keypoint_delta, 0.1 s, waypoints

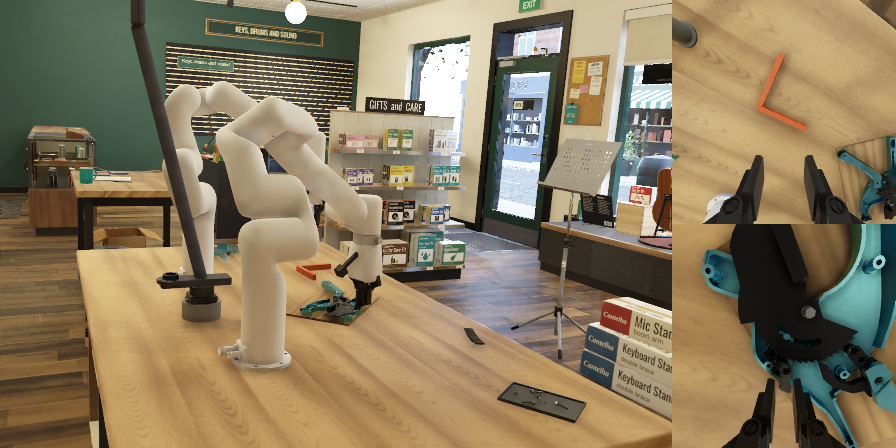R 105 486 1678, 1 100 -1, -67 1 74, 18. L -67 332 2036, 0 100 0, 81 0 -58, 41. Camera 1293, 1 17 99, 100 -6 0

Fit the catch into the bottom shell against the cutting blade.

R502476500501499500501499500 L500500500
